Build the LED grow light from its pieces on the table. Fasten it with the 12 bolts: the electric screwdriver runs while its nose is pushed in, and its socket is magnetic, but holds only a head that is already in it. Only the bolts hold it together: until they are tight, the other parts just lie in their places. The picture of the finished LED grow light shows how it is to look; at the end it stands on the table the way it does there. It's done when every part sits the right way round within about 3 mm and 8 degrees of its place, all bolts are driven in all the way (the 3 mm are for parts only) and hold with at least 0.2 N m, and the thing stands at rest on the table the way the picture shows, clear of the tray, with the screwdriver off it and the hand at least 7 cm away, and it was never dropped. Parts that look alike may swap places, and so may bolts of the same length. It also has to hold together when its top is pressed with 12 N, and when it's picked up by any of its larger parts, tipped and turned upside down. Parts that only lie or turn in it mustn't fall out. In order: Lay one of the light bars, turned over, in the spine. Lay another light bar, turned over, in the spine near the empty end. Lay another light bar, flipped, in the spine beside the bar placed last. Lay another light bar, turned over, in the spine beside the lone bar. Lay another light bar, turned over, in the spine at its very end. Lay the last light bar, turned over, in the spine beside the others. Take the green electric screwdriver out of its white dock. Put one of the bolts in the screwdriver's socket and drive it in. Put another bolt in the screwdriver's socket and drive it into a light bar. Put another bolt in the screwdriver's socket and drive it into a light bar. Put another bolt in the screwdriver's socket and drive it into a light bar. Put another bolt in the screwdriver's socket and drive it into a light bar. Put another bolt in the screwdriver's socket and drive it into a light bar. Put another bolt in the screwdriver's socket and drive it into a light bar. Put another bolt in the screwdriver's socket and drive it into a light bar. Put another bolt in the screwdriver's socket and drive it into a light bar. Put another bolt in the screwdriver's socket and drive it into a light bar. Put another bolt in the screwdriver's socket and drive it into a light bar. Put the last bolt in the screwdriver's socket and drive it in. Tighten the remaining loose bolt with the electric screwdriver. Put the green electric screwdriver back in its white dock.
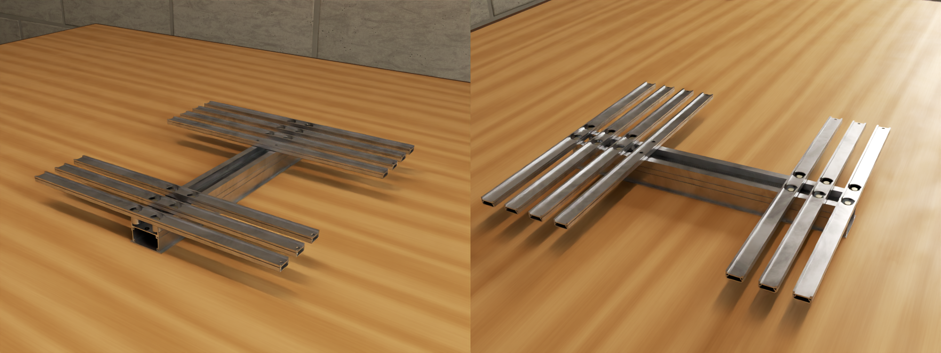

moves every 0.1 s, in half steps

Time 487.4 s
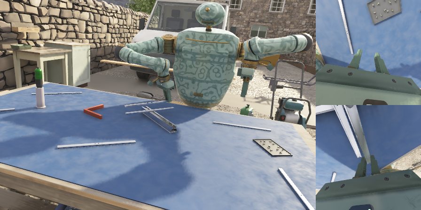C518 R524596573529594518444502583014e449535602 L605562509499600500457500410038e672499537

R500534500500502500500
R500516500 L500498500
R500506500
R498502501498500501500
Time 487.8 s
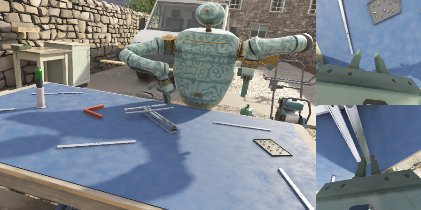C518 R524600573530594518445502583014e450537602 L605562509499600500457500409038e672499537

hold
R500498500
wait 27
R501500502
R501502502
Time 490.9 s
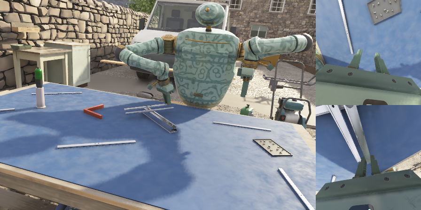C518 R524600573530594517445502583014e450537603 L605562509499600500457500409038e672499537

R500504500
R500506500
R501506502
R501506502
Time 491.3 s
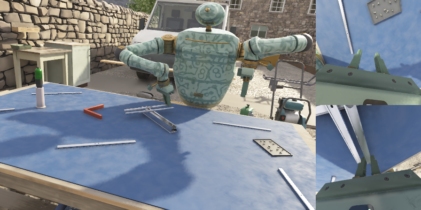C518 R524601573530594518445502583014e450538603 L605562509499600500457500409038e672499537

R500508500
R500510500
R501508502
hold
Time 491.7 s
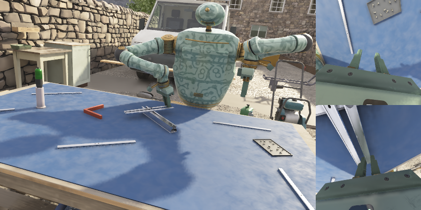C518 R524603573530594518445502583014e450539603 L605562509499600500457500409038e672499537

R500500500
hold
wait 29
R499500503500502500500
hold
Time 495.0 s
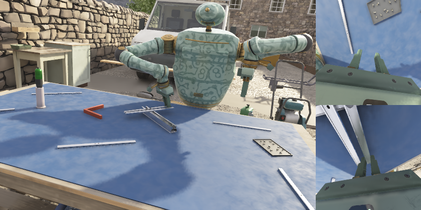C518 R524604573530594517445502584014e450539603 L605562509499600500457500409038e672499537

hold
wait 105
R500498500500500500515
R500498500500500500508
hold
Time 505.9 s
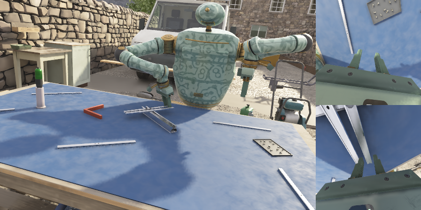C518 R524604573530594517445502584027e450539603 L605562509499600500457500409038e672499537

hold
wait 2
L502500499
R501494502 L502502495498504501500
R500480500 L505510481494510500500
